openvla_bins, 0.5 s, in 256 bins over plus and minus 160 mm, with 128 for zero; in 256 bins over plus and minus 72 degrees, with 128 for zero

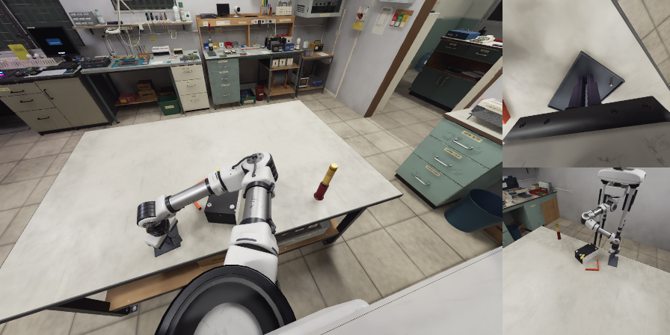R -328 291 688, -9 66 74, -30 69 -66, 6. Base. Head -17 47. Camera 715, 0 -69 -73

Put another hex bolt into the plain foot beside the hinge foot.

130 116 117 126 130 130 0 128 128 128 128 128
